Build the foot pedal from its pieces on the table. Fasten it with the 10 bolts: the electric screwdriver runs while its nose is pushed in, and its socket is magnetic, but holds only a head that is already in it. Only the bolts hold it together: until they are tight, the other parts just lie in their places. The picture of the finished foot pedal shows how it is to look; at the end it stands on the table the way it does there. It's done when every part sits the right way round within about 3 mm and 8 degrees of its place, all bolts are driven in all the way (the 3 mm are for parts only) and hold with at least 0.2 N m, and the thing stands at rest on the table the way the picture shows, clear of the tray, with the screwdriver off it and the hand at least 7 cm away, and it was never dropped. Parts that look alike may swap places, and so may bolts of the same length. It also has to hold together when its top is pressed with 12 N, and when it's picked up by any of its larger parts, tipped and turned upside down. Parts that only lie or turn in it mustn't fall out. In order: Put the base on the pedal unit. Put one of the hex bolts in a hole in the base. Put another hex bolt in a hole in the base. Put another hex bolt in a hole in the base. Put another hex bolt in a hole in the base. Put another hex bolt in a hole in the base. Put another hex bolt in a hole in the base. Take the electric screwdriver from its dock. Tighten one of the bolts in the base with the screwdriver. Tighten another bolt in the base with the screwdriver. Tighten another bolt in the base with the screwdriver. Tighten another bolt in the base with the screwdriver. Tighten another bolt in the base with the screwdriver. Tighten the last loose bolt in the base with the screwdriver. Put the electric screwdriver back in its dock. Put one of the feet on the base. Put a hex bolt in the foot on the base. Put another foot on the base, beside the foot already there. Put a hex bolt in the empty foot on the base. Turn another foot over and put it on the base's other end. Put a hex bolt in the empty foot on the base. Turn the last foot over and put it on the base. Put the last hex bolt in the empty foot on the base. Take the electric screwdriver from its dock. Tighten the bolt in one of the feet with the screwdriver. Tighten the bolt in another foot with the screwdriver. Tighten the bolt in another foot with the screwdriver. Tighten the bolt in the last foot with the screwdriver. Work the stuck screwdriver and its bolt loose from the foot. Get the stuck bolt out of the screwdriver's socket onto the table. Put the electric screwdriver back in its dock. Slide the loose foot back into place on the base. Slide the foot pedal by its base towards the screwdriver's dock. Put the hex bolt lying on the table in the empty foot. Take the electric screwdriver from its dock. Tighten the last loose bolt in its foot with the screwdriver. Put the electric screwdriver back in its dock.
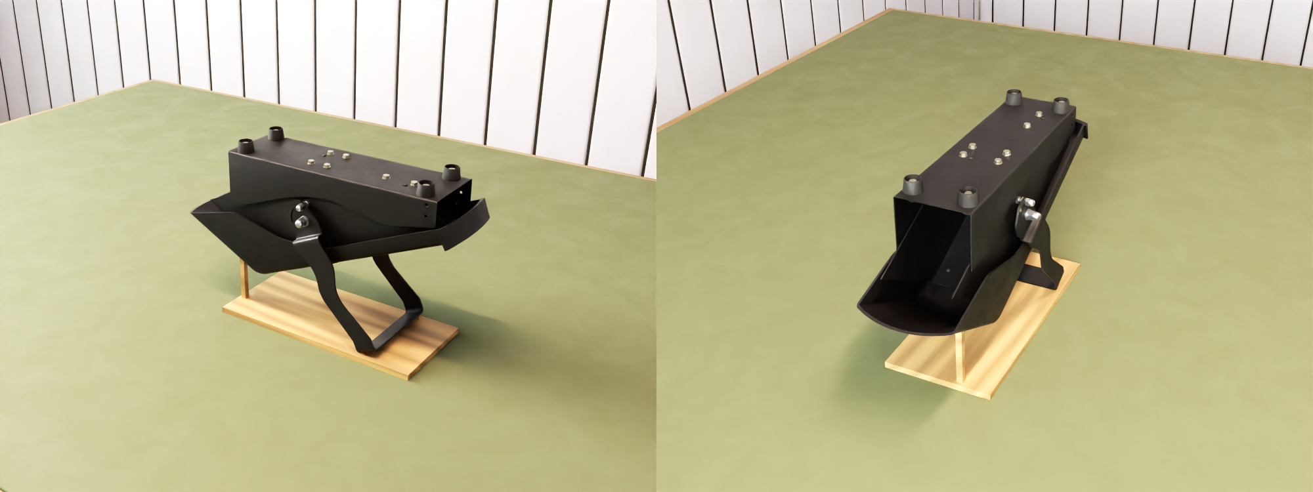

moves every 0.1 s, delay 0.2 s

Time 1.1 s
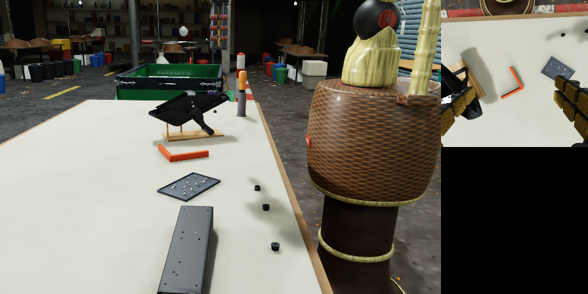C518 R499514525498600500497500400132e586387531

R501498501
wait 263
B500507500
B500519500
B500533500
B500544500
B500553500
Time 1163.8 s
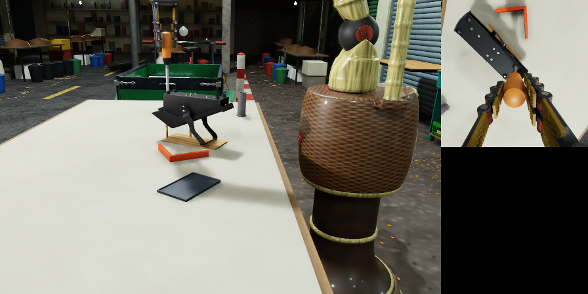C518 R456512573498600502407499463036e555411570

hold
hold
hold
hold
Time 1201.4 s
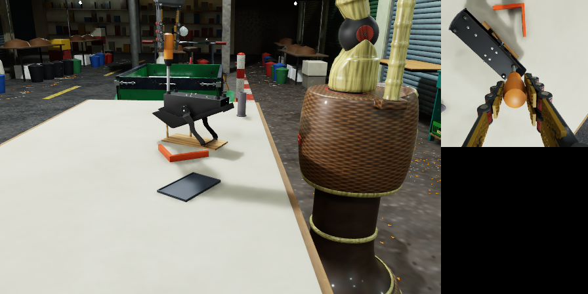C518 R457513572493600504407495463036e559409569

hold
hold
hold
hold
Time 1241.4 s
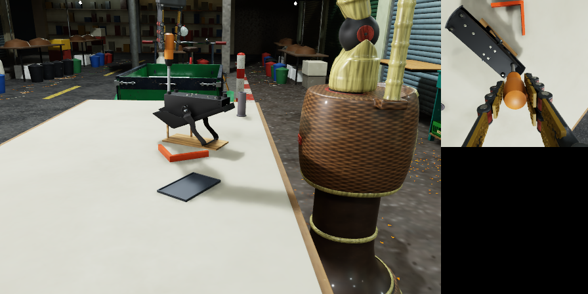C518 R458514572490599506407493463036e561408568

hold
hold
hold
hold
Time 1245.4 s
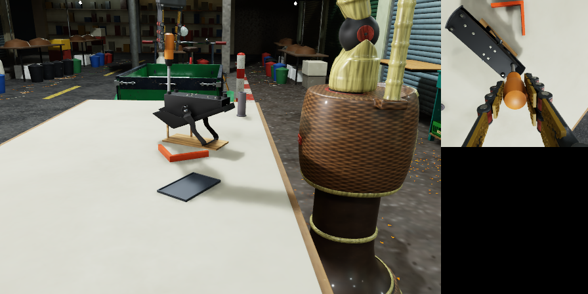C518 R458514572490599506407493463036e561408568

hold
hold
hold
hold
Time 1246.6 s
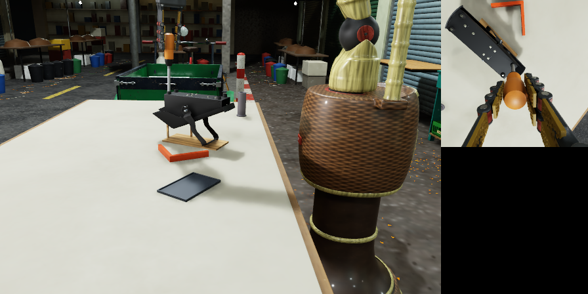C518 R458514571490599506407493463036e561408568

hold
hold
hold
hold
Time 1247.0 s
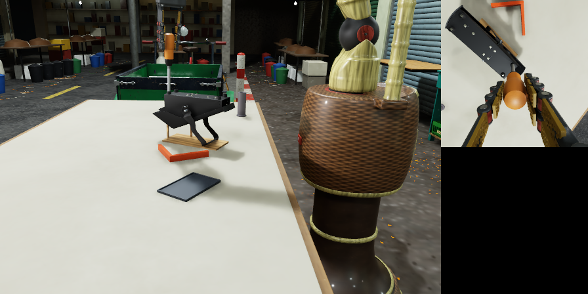C518 R458514572490599506407493463036e561408568

hold
hold
hold
hold
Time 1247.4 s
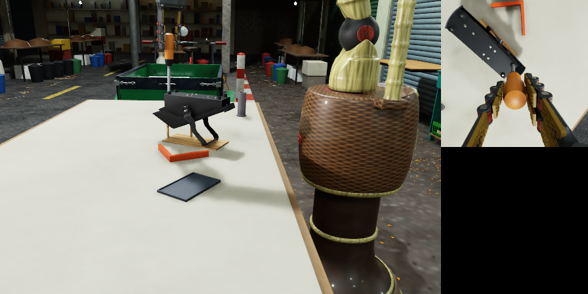C518 R458514572490599506407493463036e561408568

hold
hold
hold
hold
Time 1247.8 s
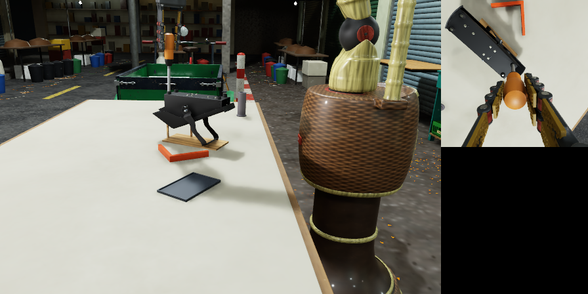C518 R458514572490599506407493463036e561408568

hold
hold
hold
hold
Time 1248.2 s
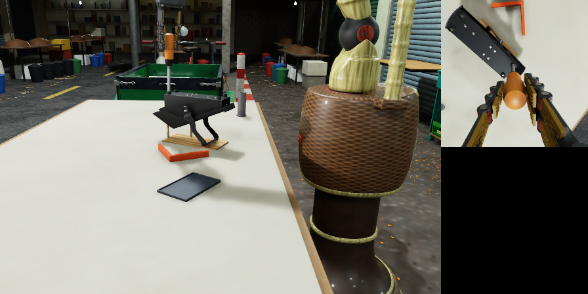C518 R458514571490599506407493463036e561408568

hold
hold
hold
hold
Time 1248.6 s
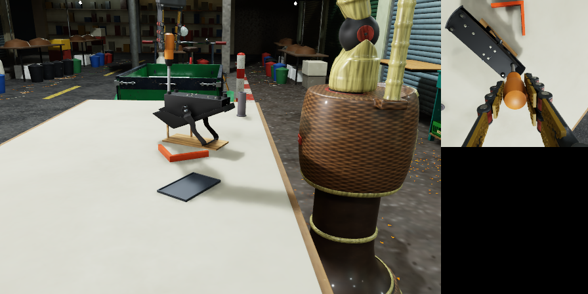C518 R458514571490599506407493463036e561408568

hold
hold
hold
hold
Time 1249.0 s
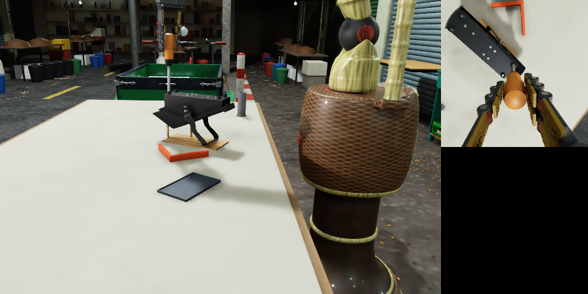C518 R458514571490599506407493463036e561408568

hold
hold
hold
hold
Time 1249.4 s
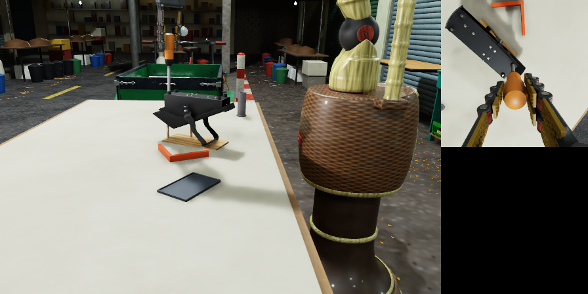C518 R458514571490599506407493463036e561408568

hold
hold
hold
hold
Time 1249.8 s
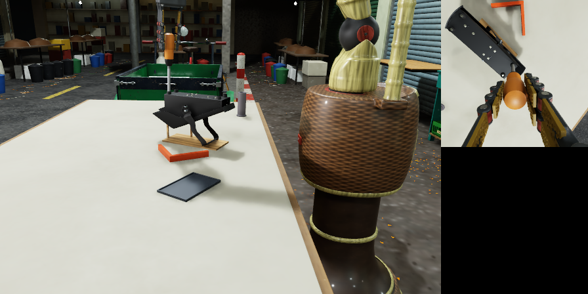C518 R458514572490599506407493463036e561408568

hold
hold
hold
hold
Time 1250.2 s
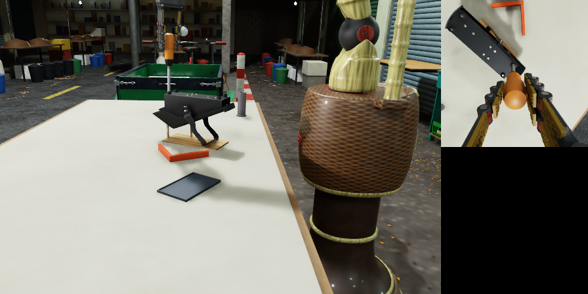C518 R458514572490599506407493463036e561408568

hold
hold
hold
hold
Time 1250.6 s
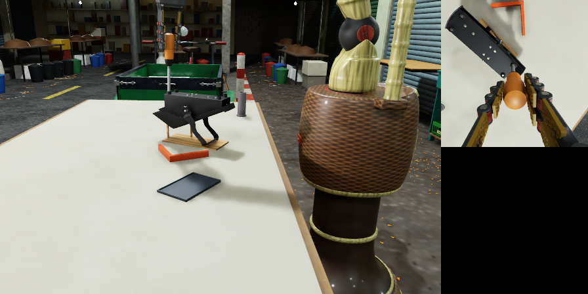C518 R458514571490599506407493463036e561408568

hold
hold
hold
hold
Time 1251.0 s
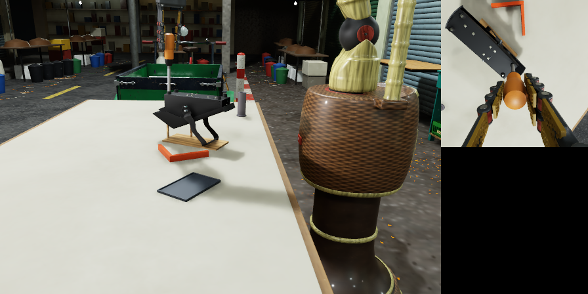C518 R458514571490599506407493463036e561408568

hold
hold
hold
hold
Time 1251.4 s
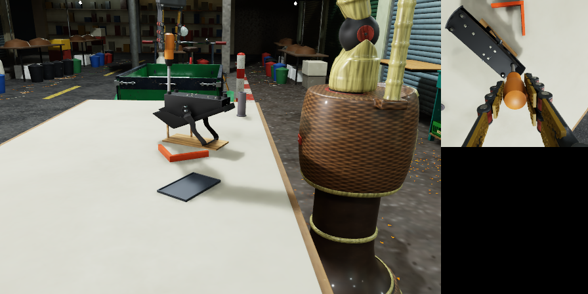C518 R458514571490599506407493463036e561408568

hold
hold
hold
hold
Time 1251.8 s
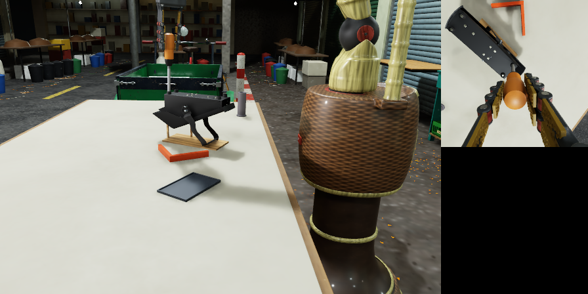C518 R458514571490599506407493463036e561408568

hold
hold
hold
hold
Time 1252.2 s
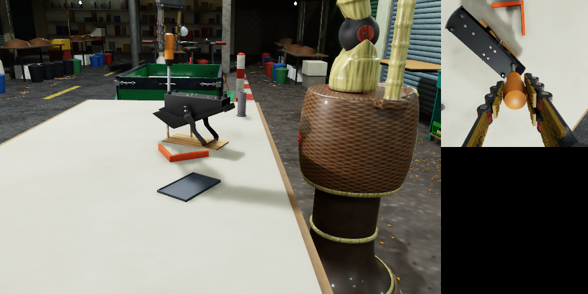C518 R458514571490599506407493463036e561408568

hold
hold
hold
hold
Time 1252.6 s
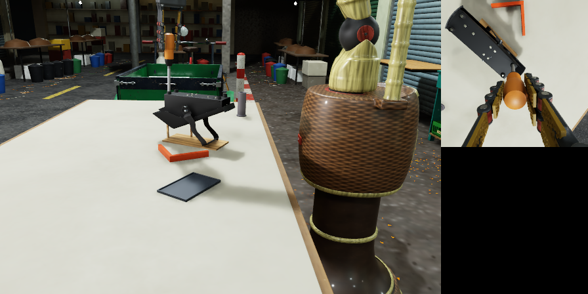C518 R458514571490599506407493463036e561408568

hold
hold
hold
hold
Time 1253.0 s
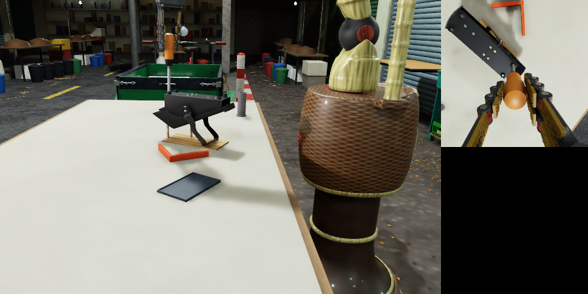C518 R458514571490599506407493463036e561408568

hold
hold
hold
hold
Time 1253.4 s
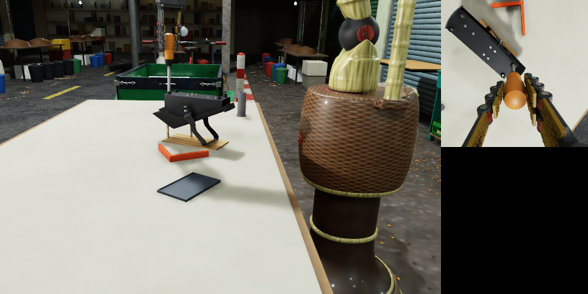C518 R458514571490599506407493463036e561408568

hold
hold
hold
hold
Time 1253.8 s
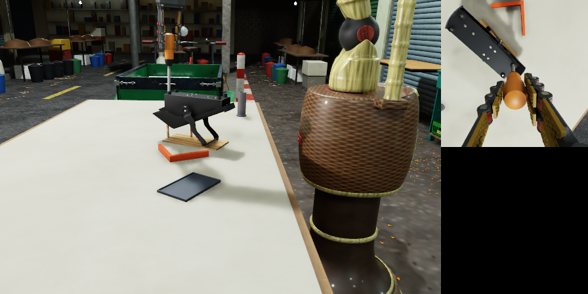C518 R458514571490599506407493463036e561408568

hold
hold
hold
hold
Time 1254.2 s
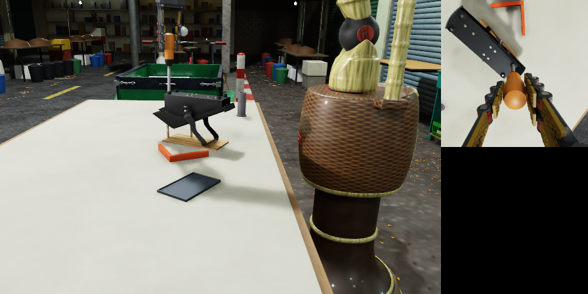C518 R458514571490599506407493463036e561408568

hold
hold
hold
hold
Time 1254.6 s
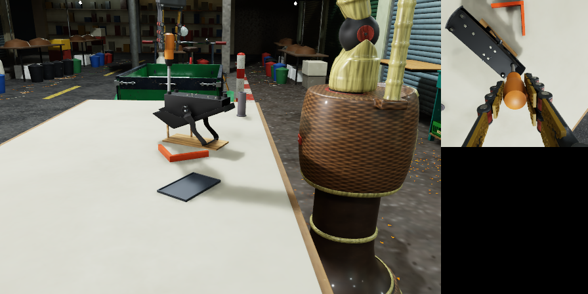C518 R458514571490599506407493463036e561408568

hold
hold
hold
hold
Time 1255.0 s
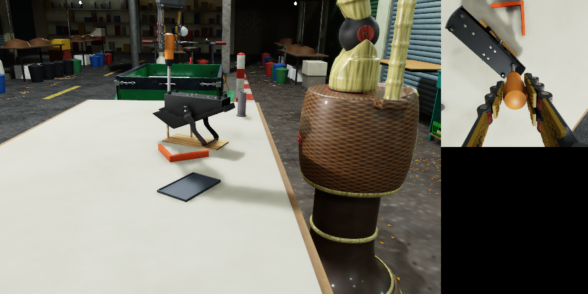C518 R458514571490599506407493463036e561408568

hold
hold
hold
hold
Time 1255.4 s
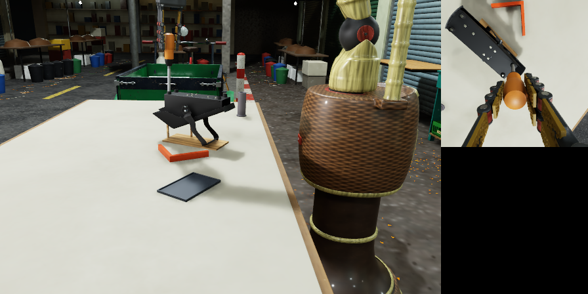C518 R458514571490599506407493463036e561408568

hold
hold
hold
hold
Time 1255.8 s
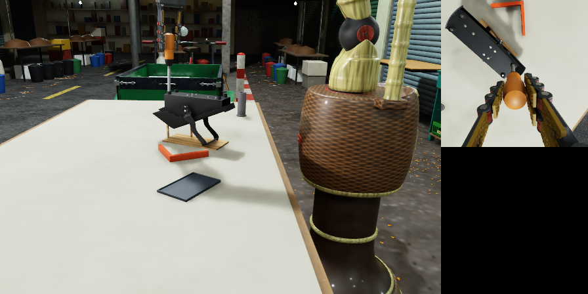C518 R458514571490599506407493463036e561408568

hold
hold
hold
hold
